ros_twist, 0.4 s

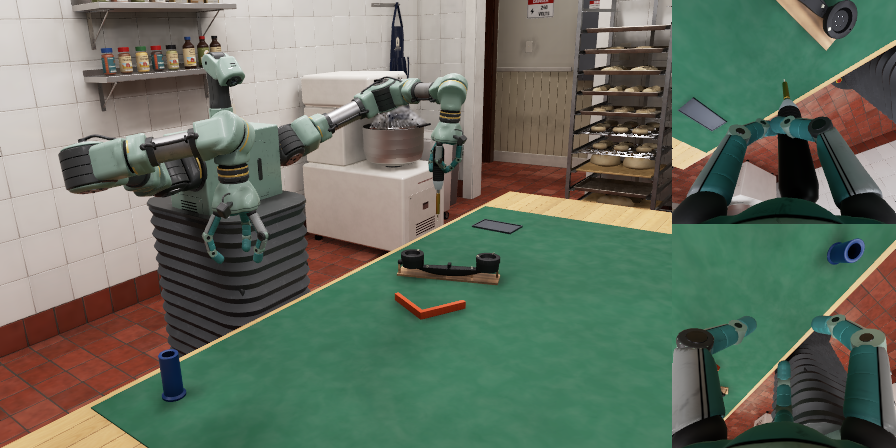R 452 -333 267, 0 0 -100, -100 -9 0, 70, tips 0 -43 145, 37 21 145, -37 21 146. L 453 464 276, -11 -1 -99, -8 -100 2, 30, tips 0 -10 136, -7 -17 142, -41 3 143. Base. Camera 1333 -1063 671, -62 72 -30, 77 64 -5

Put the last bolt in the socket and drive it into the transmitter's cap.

right_twist: {linear: {x: -0.001, y: -0.001, z: 0.000}, angular: {x: 0.00, y: 0.00, z: 0.00}}
right_gripper: {position: 0.070}
right_thumb: {thumb_x: 0.000, thumb_y: 0.000, thumb_z: 0.000}
right_index: {index_x: 0.000, index_y: 0.000, index_z: 0.000}
right_middle: {middle_x: 0.000, middle_y: 0.000, middle_z: 0.000}
left_twist: {linear: {x: -0.001, y: -0.001, z: 0.001}, angular: {x: 0.00, y: 0.00, z: 0.00}}
left_gripper: {position: 0.016}
left_thumb: {thumb_x: 0.000, thumb_y: 0.000, thumb_z: 0.000}
left_index: {index_x: 0.000, index_y: 0.000, index_z: 0.000}
left_middle: {middle_x: 0.000, middle_y: 0.000, middle_z: 0.000}
cmd_vel: {linear: {x: 0.000, y: -0.212}, angular: {z: -0.002}}
